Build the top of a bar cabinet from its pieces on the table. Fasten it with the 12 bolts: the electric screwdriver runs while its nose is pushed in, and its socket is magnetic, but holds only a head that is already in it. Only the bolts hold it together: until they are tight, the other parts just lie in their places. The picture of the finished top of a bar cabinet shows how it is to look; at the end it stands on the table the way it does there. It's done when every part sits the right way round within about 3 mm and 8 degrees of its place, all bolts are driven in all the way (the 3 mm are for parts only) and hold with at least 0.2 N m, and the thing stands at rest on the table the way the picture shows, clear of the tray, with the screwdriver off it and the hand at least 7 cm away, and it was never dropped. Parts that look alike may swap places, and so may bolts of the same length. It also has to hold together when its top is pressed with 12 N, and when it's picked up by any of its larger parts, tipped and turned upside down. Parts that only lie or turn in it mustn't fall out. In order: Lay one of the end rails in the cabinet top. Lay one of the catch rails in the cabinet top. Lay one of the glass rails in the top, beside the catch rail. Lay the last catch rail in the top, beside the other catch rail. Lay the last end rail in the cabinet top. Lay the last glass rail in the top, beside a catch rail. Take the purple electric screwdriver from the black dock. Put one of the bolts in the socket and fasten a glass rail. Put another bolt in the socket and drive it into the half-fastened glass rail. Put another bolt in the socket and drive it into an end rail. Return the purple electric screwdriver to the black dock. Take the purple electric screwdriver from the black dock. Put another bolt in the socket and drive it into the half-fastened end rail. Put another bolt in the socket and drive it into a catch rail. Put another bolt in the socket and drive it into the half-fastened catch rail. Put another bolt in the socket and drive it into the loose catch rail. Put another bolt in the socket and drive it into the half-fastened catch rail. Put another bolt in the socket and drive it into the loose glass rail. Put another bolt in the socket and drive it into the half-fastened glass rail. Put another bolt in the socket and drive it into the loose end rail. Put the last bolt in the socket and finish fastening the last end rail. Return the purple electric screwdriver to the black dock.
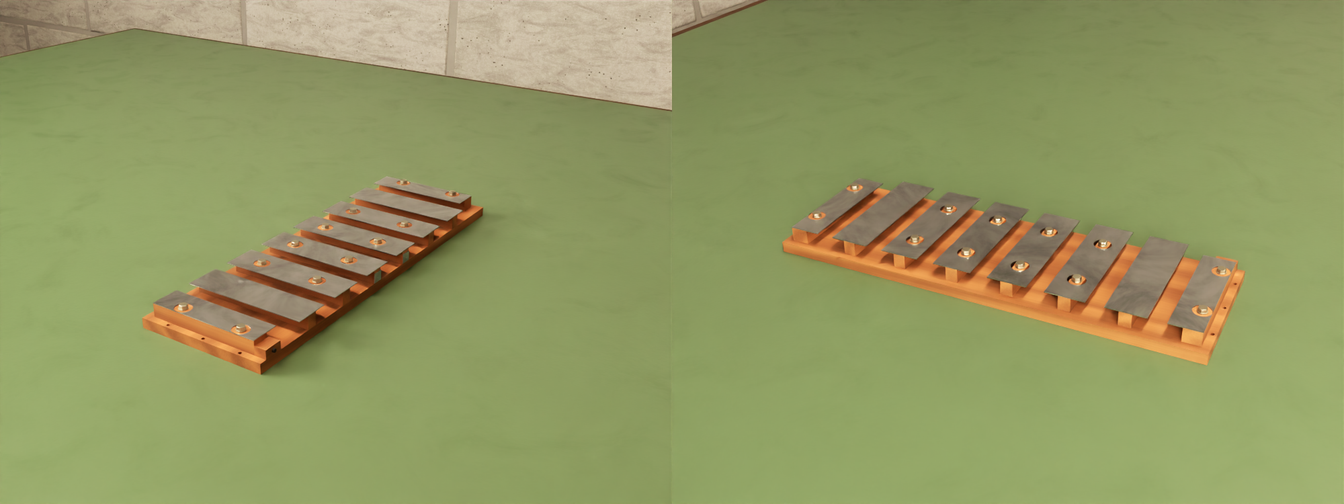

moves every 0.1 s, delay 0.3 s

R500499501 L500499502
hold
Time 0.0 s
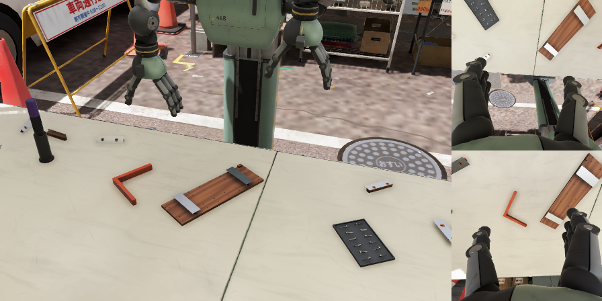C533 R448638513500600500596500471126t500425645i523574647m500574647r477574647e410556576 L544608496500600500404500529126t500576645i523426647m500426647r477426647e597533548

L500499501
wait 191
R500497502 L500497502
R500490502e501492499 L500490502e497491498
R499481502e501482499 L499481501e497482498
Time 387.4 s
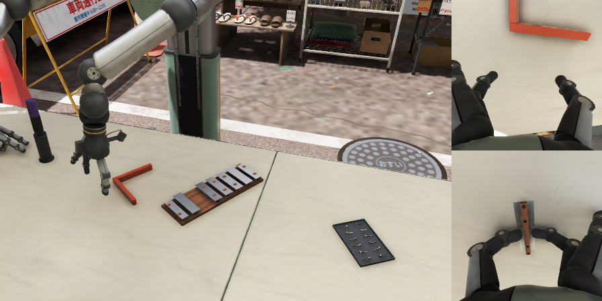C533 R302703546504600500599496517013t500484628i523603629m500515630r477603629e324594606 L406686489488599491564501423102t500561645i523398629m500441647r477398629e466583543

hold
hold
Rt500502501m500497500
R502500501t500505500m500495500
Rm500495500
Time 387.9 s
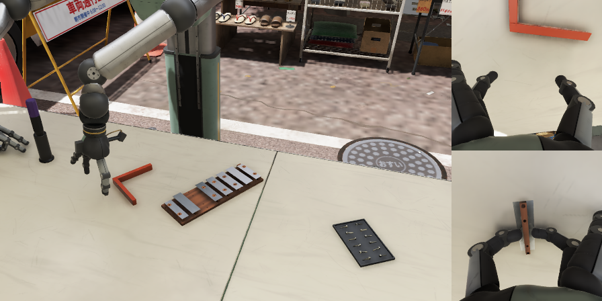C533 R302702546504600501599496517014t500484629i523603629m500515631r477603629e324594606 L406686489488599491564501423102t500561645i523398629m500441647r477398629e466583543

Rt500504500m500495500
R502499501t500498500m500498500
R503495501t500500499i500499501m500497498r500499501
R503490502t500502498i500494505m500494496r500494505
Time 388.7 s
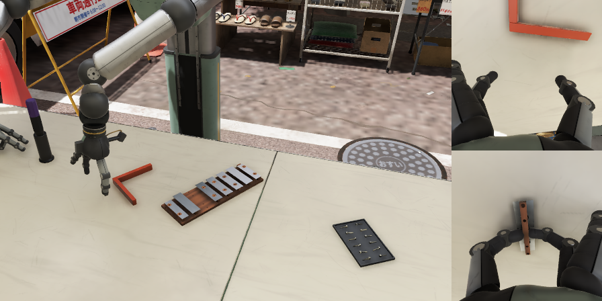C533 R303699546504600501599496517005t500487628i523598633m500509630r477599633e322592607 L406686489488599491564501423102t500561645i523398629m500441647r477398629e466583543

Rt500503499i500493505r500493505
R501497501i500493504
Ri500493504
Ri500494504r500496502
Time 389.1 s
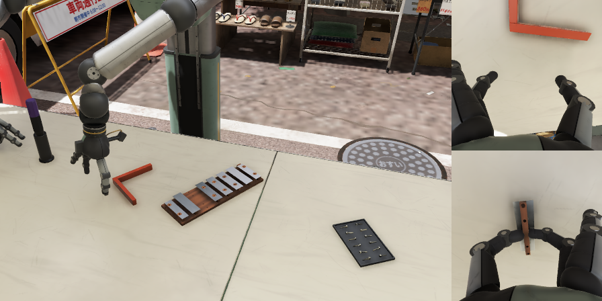C533 R303694546504600501599496516004t500487628i523591638m500509630r477592638e321590609 L406686489488599491564501423102t500561645i523398629m500441647r477398629e467583543

Ri500494503r500496502
Rr500496502
Ri500498501r500495502
Ri500497501r500495502
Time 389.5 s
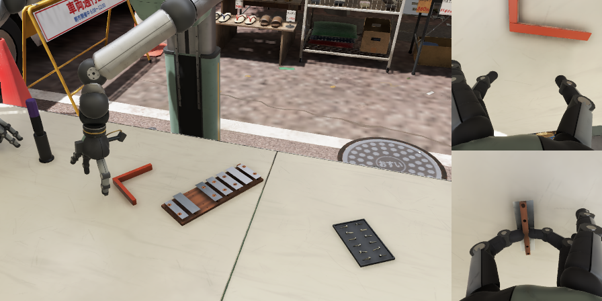C533 R303694546504600501599495517004t500487628i523584643m500509630r477586641e321590609 L406686489488599491564501423102t500561645i523398629m500441647r477398629e466583543

Rm500495498r500495502
Rr500496502
hold
Rt500504498i500499500m500494497
hold
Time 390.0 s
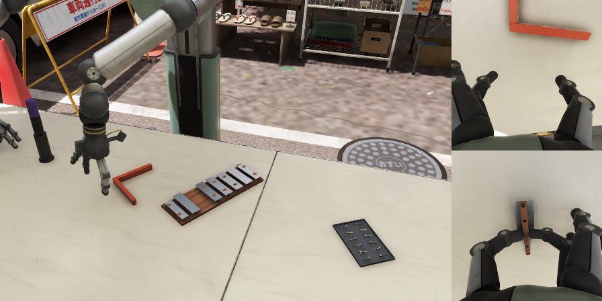C533 R303694546504600501599495517005t500487628i523578645m500509630r477579644e321590609 L406686489488599491564501423102t500561645i523398629m500441647r477398629e467583543

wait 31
Rt500503499
hold
R502498503 L502498502t500502500m500498500
R507495515500501500500 L502493502501500501500t500504500m500495500
R513491530499502499500 L504487503502500502500m500496500
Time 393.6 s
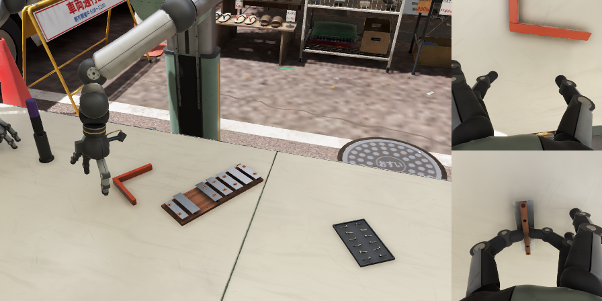C533 R303694546504600501599495517004t500487628i523577645m500509630r477577645e321590609 L406686489488599491564501423102t500561645i523398629m500441647r477398629e467583543

R521486537496507497500 L508480508508501505500
R529482537493513494500 L512475513515501509500
R539481533491520490500 L517471518523502515500
R549483528489526485500 L521470521530503520500
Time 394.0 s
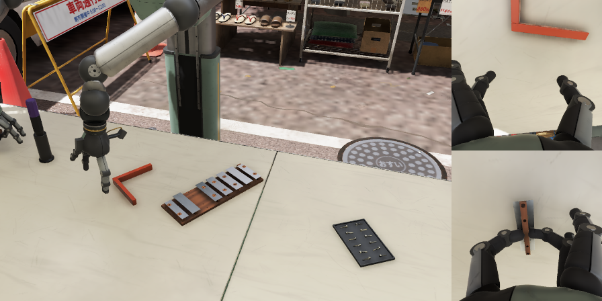C533 R307691556506600498599494512004t500487628i523577645m500509630r477577645e312587624 L407681491484599497563508423109t500564645i523398629m500437647r477398629e471580540

R554485524489530481500 L523470524535503523500
R554486521489531478500 L521471529537503525500
R552487517491531476500 L518473529536503524500
R551487515492530473500 L517475527534503523500
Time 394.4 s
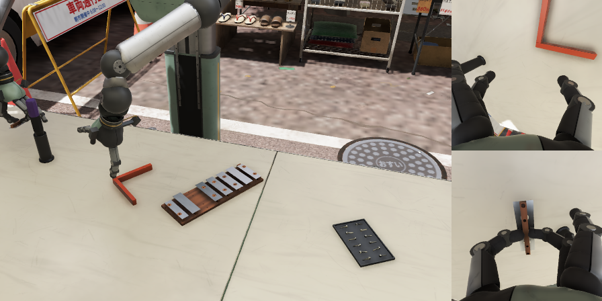C533 R327684569521595478594474477004t500487628i523577645m500509630r477577645e307583652 L414668500459584536552554434110t500565645i523398629m500437647r477398629e486579535

R551488512493528471500 L512480528529503520500
R548489508494526470500t500504498 L506487528521502515500
R548489503495524468500 L497495526513501509500
R547488498496523466500 L491501523507501504500
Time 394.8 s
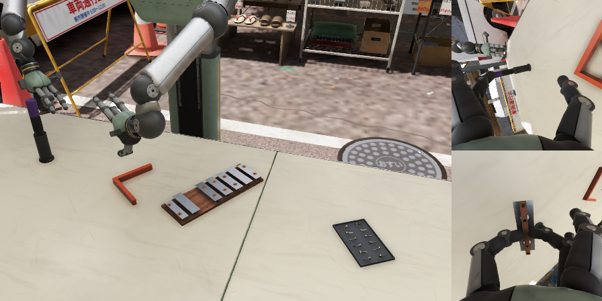C533 R350678575539580454559440446004t500487628i523577645m500509630r477577645e307578670 L419657513439540569524592469110t500565645i523398629m500437647r477398629e489588536

R545489493498520465500 L490504517503501502500
R543490488499518464500 L493504510
R543490483499516462500e500533476 L497503506
R541490480500513462500
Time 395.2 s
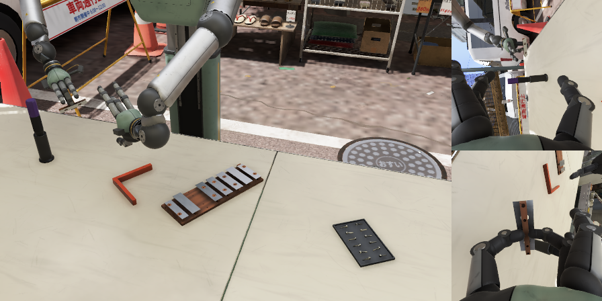C533 R370672574554554435503422437004t500488628i523577645m500509630r477577645e308580672 L416656522437525574516597480110t500565645i523398629m500437647r477398629e491593537

R540489474500510461500
R539490471501507461500
R539489465501504461500
R539488460502502461500
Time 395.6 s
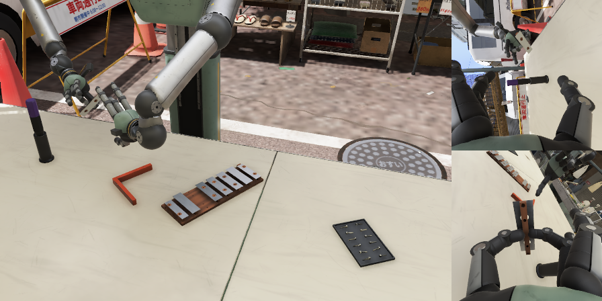C533 R388667565561522424448439441004t500488628i523577645m500509630r477577645e310596661 L415657523437525574515597481110t500565645i523398629m500437647r477398629e491594537

R532490457502499465500
R525492455501498469500
R513493456501498478500e530532469
R505495459501498486500
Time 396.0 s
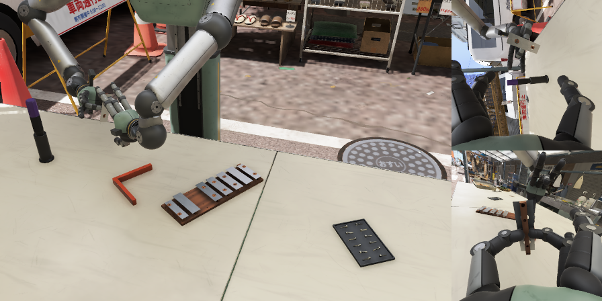C533 R404662548562488423422480440004t500488628i523577645m500509630r477577645e320619646 L415657523437525574515597481110t500565645i523398629m500437647r477398629e491594537

R500497474500499493500
R500499492
R500499501
hold
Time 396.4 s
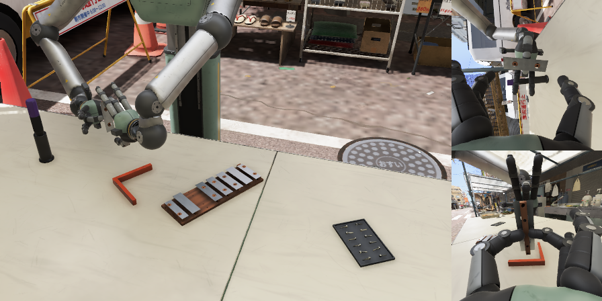C533 R408660531560474425422500438004t500488628i523577645m500509630r477577645e331630636 L415657523437525574515597481110t500565645i523398629m500437647r477398629e491593537

hold
hold
hold
hold
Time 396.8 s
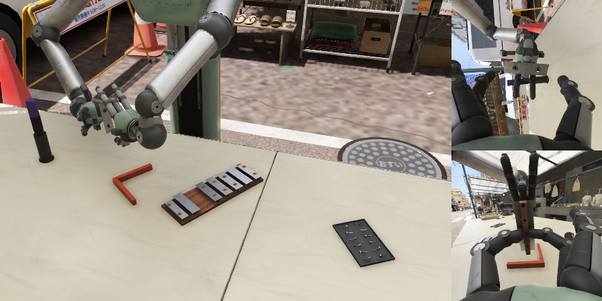C533 R408660531560474424422500438004t500488628i523577645m500509630r477577645e331630636 L415657523437525574515597481110t500565645i523398629m500437647r477398629e491593537

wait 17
Rm500495498
L500499503
L497500506
Rm500494497 L494501510
L492501513501500500500
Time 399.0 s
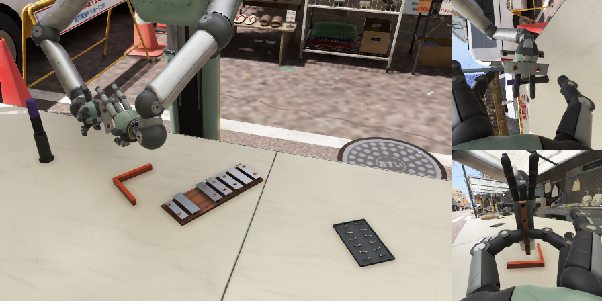C533 R408660531560474424422500438004t500488628i523577645m500509631r477577645e331630636 L415657523437525574515597481110t500565645i523398629m500437647r477398629e491593537

L491501515
L491501515
L494501512
L497501506
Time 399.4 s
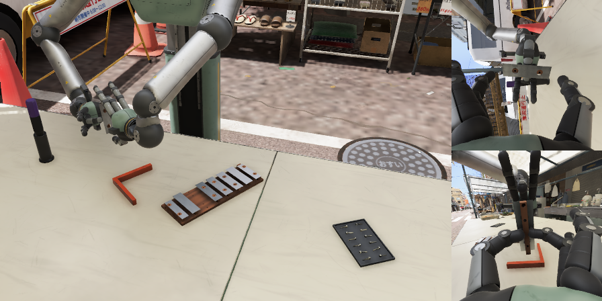C533 R408660531560474424422500438004t500488628i523577645m500509631r477577645e331630636 L412658527437524574515597481110t500565645i523398629m500437647r477398629e491595537

L499500503
hold
L501499502
Lt500496500m500502500
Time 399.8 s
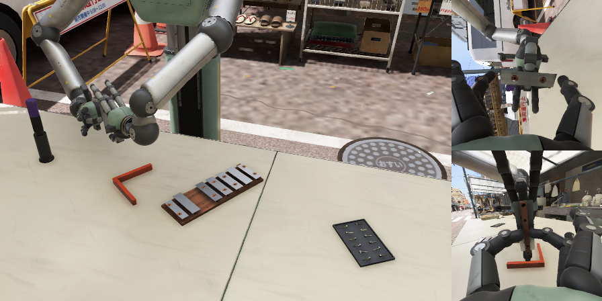C533 R408660531560474424422500438004t500488628i523577645m500509631r477577645e331630636 L409659531437524574515597481110t500565645i523398629m500437647r477398629e491596538

Lt500497500m500501500
Lt500494501i500502501m500507501r500502502
Lt500491502i500506505m500513502r500505504
Lt500488502i500506505m500518502r500506505
Lt500489501i500506505m500515501r500506505
Lt500489500i500506505m500512500r500506505
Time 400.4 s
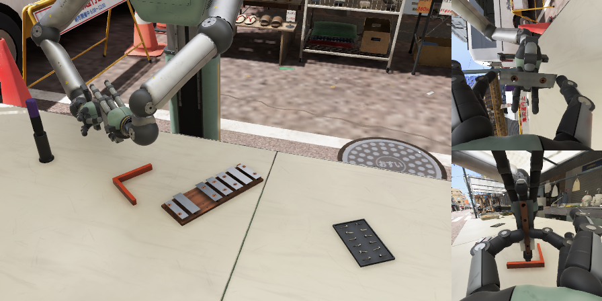C533 R408660531560474424422500438004t500488628i523577645m500509631r477577645e331630636 L409659531437524574515597481105t500562645i523398630m500439647r477398629e492596538

Li500507505m500513500r500507505
Lt500489500i500507504m500514500r500507504
Lt500489500i500507504m500514499r500507504
Li500507504r500507504
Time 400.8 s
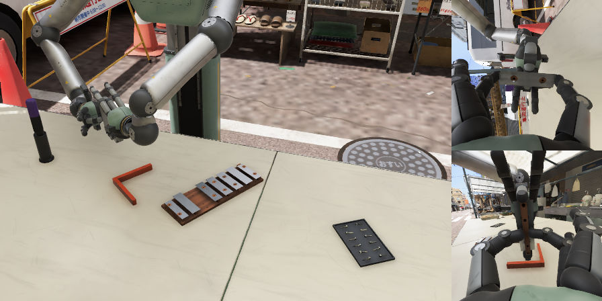C533 R408660531560474424422500438004t500488628i523577645m500509631r477577645e331630636 L409659531437524574516597481091t500556646i523406636m500448648r477406636e492596538

Li500507504r500507504
Li500507504r500507504
Lr500507503
Li500503501
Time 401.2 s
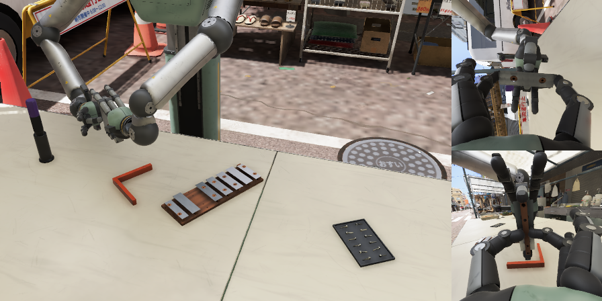C533 R408660531560474424422500438004t500488628i523577645m500509631r477577645e331630636 L409659531437524574516597481091t500556645i523414641m500448648r477413640e492596538

hold
Li500501500
Li500501500
hold
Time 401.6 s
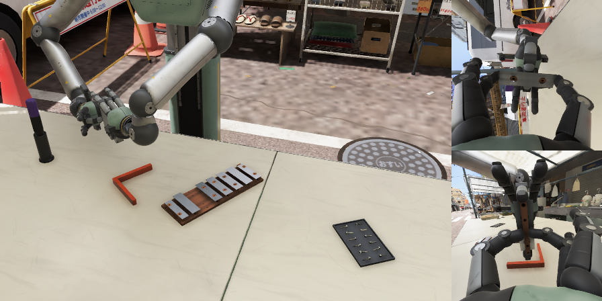C533 R408660531560474424422500438004t500488628i523577645m500509631r477577645e331630636 L409659531437524574515597481091t500556645i523421645m500448647r477422645e492597538

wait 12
Rm500494496
hold
hold
hold
hold
hold
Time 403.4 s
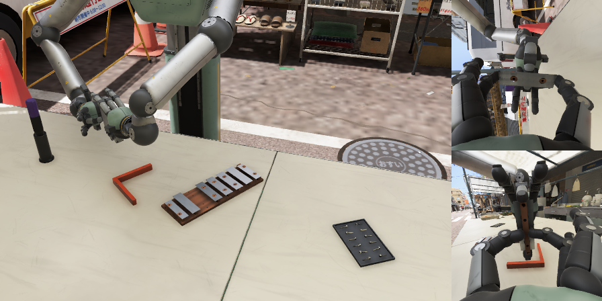C533 R408660531560474424422500438004t500488628i523577645m500509631r477577645e331630636 L409659531437524574515597481091t500556645i523423645m500448647r477423645e492597538

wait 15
Rt500502499m500495498
R501500505t500501499m500498499
R502501508t500499500m500501500 L501499502
R504501510
R505500511t500498500m500500499
R504500511t500498500m500499499
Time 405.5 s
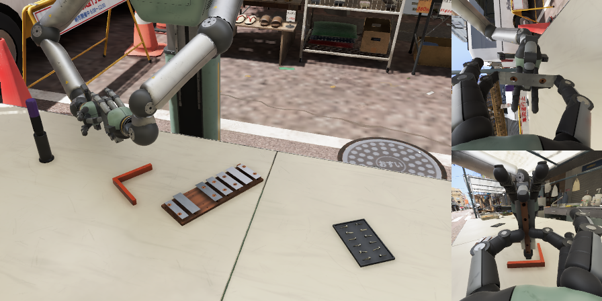C533 R408660533560474424421500438006t500488628i523577645m500511632r477577645e331630637 L409659531437524574516597481091t500556645i523423645m500448647r477423645e492597538

R503499510t500496500i500503499m500503499r500503499 L501499501
R501500513t500493501i500512494m500507500r500513493 L505499498
R497502518t500491501i500514492m500509500r500518489 L510498494498500499500
R491504524500500501500t500494500i500514492r500518488e492494512 L518500488495500496500
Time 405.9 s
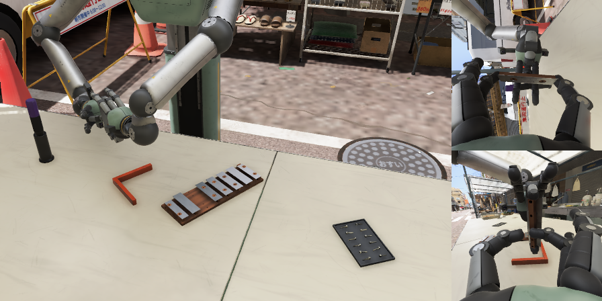C533 R409660537560474424422500438009t500486628i523578645m500512631r477578645e330630639 L409659531437524574515597481089t500555645i523423645m500448647r477423645e492597538

R486505529500501503500t500496500i500512492r500512491 L526502483492500493500
R482505530500502508500i500509493r500508494 L532506479488500489500m500514501
R479506530501503514500i500508494 L536509476485500487500
R475504529502504523500 L539511475483500486500
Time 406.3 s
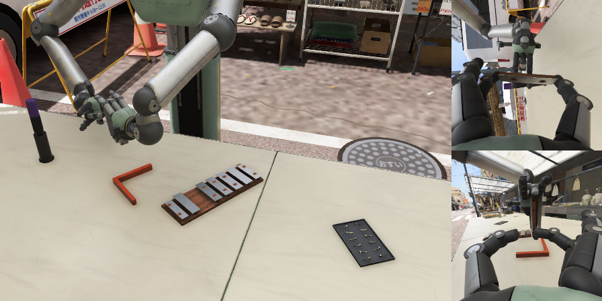C533 R405662547560476424421498439024t500478628i523594636m500520631r477598633e326627646 L416660525439533572521594475089t500555645i523423645m500448647r477423645e495592536

R473503527502504531500r500501499 L540513474482500485500m500514500
R471501525502502537500 L540514474482500485500
R470501524503500540500 L539515477483500485500
R468500524504498541500 L539514478483500485500
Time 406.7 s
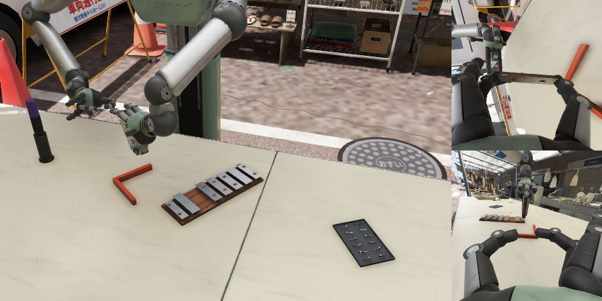C533 R395665558560493420421478443026t500477629i523603629m500521631r477602630e318616653 L431665515447558562538582456089t500555645i523423645m500448648r477423645e501585534

R468499523504496540500r500502498 L538512479483500485500
R467499522505493540500i500501499 L540513480482500485500
R469499520506490539500 L540514481482500485500
R468499517508488539500 L539515479482500485500
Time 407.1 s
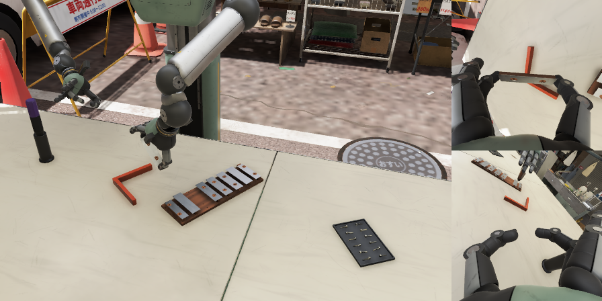C533 R379666569551536422453435440026t500477629i523602630m500521631r477601631e308587669 L450673503466584541556553437089t500555645i523423645m500448648r477423645e511577533

R468499514509486538500 L536515477483500485500
R468500510511484537500 L533516479484500486500
R467502507512483536500 L530516483486500488500
R468501503512484531500 L524518488489500491500
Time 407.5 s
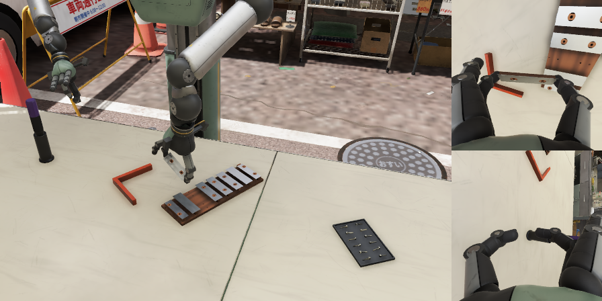C533 R366667576535565432499428431026t500477629i523601630m500521631r477601631e309575676 L466679495484597520564525427089t500555645i523423645m500448648r477423645e517574534

R472500499512486525500 L517520492493500494500
R478499493509490518500 L508519497
R485499490506493512500 L503517500498500499500
R493499493504497505500 L501513502499500500500
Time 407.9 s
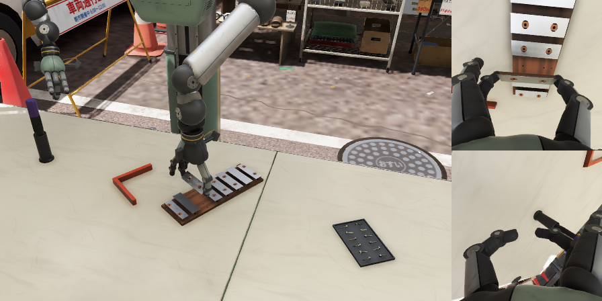C533 R350668579511586450549451428026t500477629i523601630m500521631r477601631e308573676 L478687487501600502566501425089t500555645i523423645m500448648r477423645e519575534

L501507502
R501499501500500500500 L501502501
hold
hold
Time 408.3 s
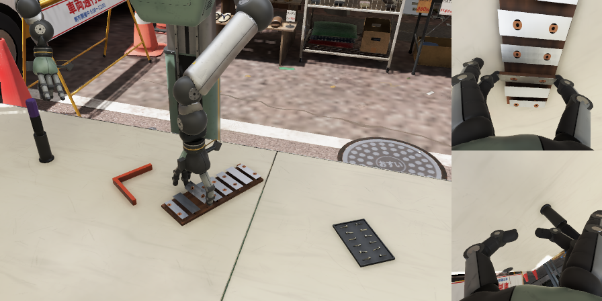C533 R344668576502591458561465429026t500477629i523601630m500521631r477601631e307577668 L479694487502600500566499425089t500555645i523423645m500448648r477423645e518580534

hold
hold
hold
hold
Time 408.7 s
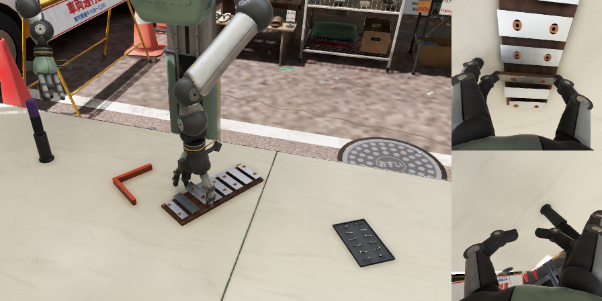C533 R344668576502590457562465429026t500477629i523601630m500521631r477601631e307577668 L479694487502600500566499425089t500555645i523423645m500448648r477423645e518580534

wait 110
L500499500
L499499499
L497498497
L496498495
L495499494
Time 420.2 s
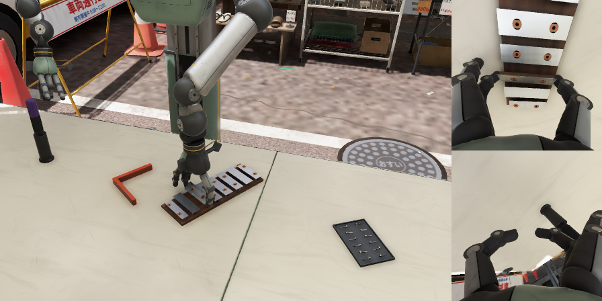C533 R344668576502590457561465429026t500477629i523601630m500521631r477601631e307577668 L479694486502600500566499425089t500555645i523423645m500448648r477423645e518580534

L494499494
L495498494
L497499496
L499499498
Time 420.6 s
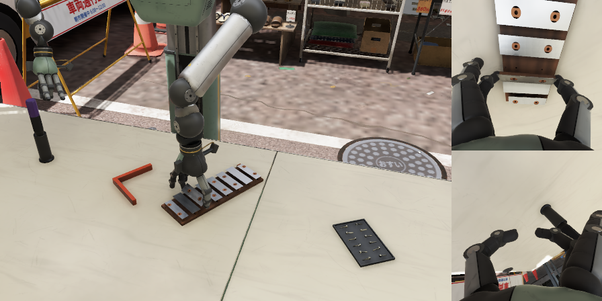C533 R344668576502590457561465429026t500477629i523601630m500521631r477601631e307577668 L476694483502600500566499425089t500555645i523423645m500448648r477423645e513581534

hold
hold
hold
hold
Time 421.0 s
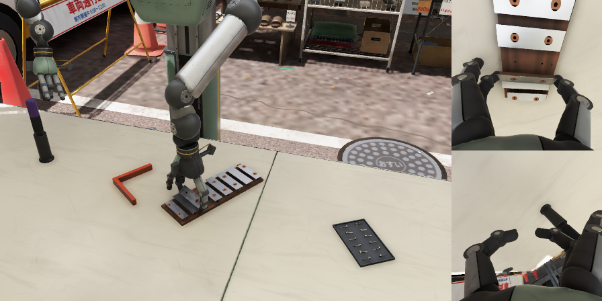C533 R344668576502590457561465429026t500477629i523601630m500521631r477601631e307577668 L475694482502600500566499425089t500555645i523423645m500448648r477423645e511582534

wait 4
L501500501
L501501501
L500502501
L501504502
L501506502
L502506502
